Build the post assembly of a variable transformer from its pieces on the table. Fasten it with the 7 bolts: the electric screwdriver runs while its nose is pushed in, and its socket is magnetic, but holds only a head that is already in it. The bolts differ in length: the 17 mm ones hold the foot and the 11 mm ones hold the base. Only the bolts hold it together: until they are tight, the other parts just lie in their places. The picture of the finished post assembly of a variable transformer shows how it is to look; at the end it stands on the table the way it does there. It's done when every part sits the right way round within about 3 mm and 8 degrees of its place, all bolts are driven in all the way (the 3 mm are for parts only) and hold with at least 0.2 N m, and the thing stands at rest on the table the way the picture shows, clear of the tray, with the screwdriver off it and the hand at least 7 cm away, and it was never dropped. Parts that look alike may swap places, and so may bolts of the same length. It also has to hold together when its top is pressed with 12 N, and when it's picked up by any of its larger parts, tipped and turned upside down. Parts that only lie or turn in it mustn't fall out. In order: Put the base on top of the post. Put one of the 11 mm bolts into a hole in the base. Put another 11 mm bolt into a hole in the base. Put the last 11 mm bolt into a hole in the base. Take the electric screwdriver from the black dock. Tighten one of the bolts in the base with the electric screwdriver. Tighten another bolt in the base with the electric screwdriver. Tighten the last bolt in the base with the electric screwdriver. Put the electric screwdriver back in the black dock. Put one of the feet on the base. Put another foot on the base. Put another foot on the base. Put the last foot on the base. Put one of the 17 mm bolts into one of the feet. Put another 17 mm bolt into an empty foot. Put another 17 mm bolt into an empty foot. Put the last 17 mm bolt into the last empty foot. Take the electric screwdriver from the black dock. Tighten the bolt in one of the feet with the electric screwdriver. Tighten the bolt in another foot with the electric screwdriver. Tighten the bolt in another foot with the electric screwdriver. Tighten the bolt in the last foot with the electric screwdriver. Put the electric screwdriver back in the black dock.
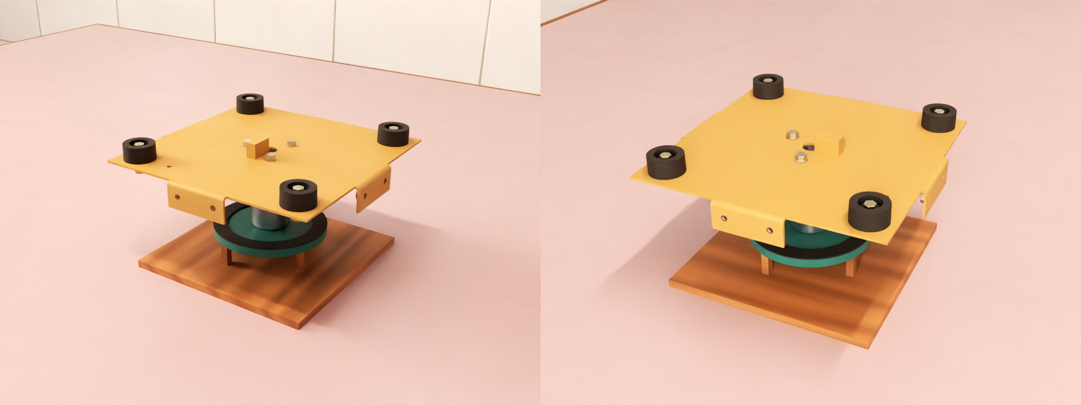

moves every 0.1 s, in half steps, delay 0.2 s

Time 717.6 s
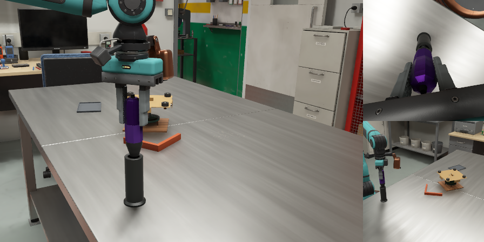C516 R477544428500600500407500536034

R497504501
R497504501
R497504501
R498502499
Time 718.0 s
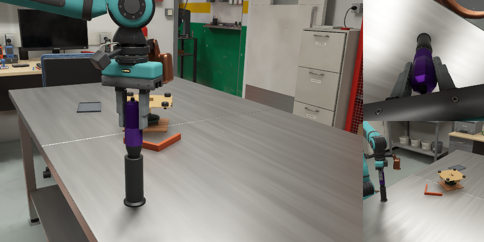C516 R477546428500600500407500536034

R498502499
R498502499
R498504499
R498502499
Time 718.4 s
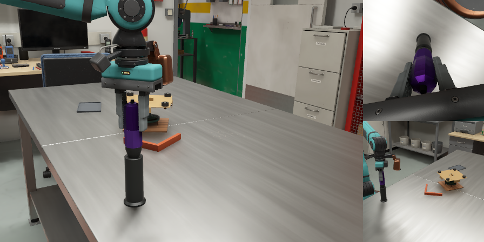C516 R476547428500600500407500535034

R498500499
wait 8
R498502499500500500518
hold
hold
hold
hold
hold
hold
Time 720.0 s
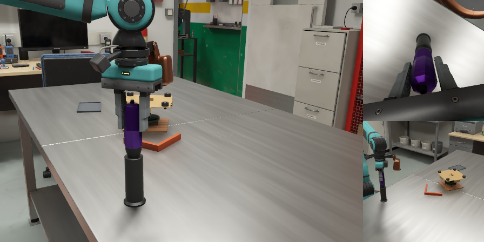C516 R476547428500600500407500536049

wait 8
R500490500
R499480502
R499460502
R499440502
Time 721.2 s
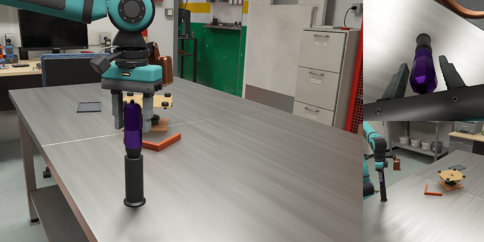C516 R476547428500600500407500536052

R497426501
R496420499
R496428499
R496440499
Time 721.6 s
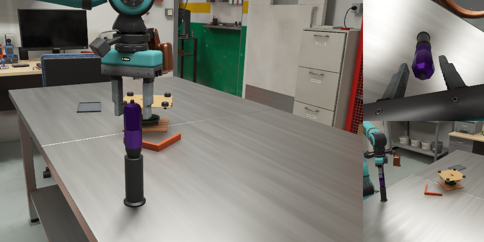C516 R477539428500600500407500535052

R497460501
hold
hold
hold
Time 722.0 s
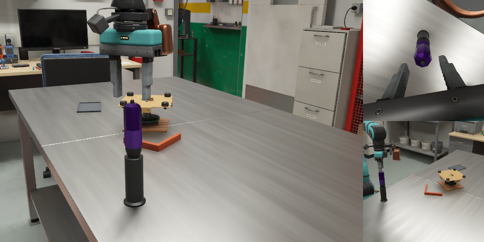C516 R476530428500600500407500535052

hold
hold
hold
hold
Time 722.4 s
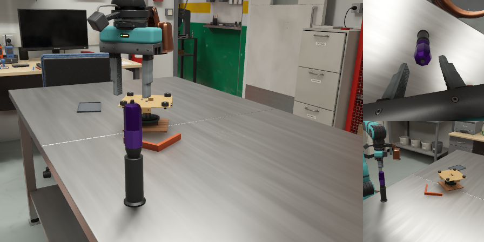C516 R476530428500600500407500536052

hold
hold
hold
hold
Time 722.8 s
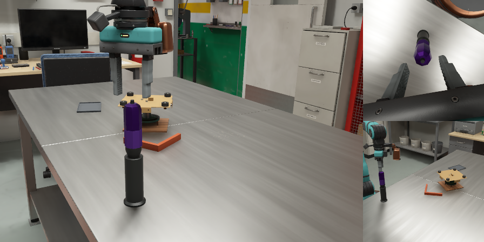C516 R476530428500600500407500536052

done
